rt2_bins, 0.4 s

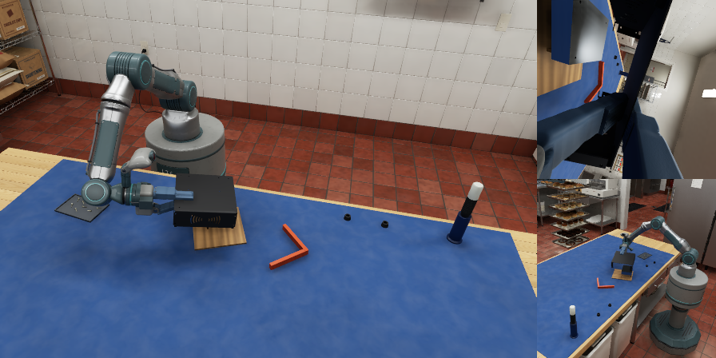R 567 264 166, -36 92 -15, -5 14 99, 1. Base. Camera 1375 664 884, -79 -16 -59, -23 97 3

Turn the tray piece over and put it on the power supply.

0 119 149 90 148 135 138 254 128 128 128
